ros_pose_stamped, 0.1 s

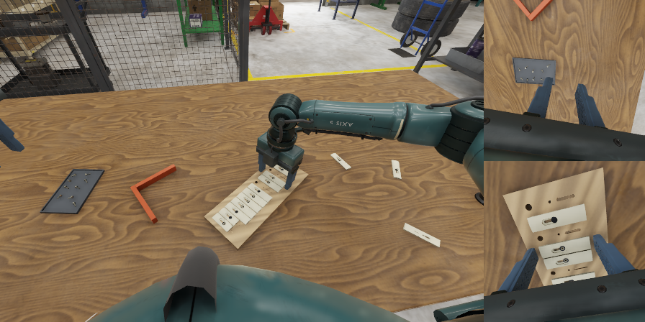R 473 -170 27, 0 0 -100, -80 -60 0, 82. L 422 335 244, 0 -1 -100, -94 35 0, 34. Base. Camera 109 -14 487, 68 -12 -72, -17 -99 0
right_pose: {position: {x: 0.4733, y: -0.1698, z: 0.0268}, orientation: {x: 0.894, y: -0.448, z: -0.001, w: 0.000}}
right_gripper: {position: 0.0816}
left_pose: {position: {x: 0.4225, y: 0.3354, z: 0.2443}, orientation: {x: 0.571, y: -0.821, z: 0.002, w: 0.002}}
left_gripper: {position: 0.0342}
base: {forward: 0.0000, left: 0.0000, turn_left: 0.000}

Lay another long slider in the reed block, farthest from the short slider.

right_pose: {position: {x: 0.4760, y: -0.1870, z: 0.0485}, orientation: {x: 0.889, y: -0.458, z: -0.001, w: 0.000}}
right_gripper: {position: 0.0856}
left_pose: {position: {x: 0.4224, y: 0.3354, z: 0.2444}, orientation: {x: 0.571, y: -0.821, z: 0.002, w: 0.002}}
base: {forward: 0.0000, left: 0.0001, turn_left: 0.000}
